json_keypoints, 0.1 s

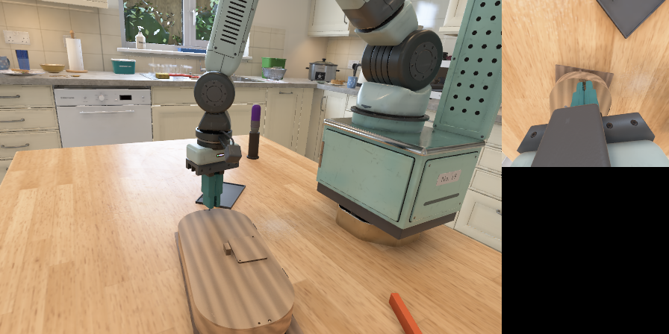R 385 -115 81, 0 -2 -100, -98 -18 0, 5. Camera 606 414 370, -47 -81 -35, -87 48 7
{"arm": {"points": [384.3, -113.1, 200.8, 396.7, -113.2, 80.8, 372.4, -117.6, 80.8]}}

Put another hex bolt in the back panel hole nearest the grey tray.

{"arm": {"points": [383.6, -112.7, 200.0, 396.1, -112.7, 80.0, 371.8, -117.1, 80.0]}}
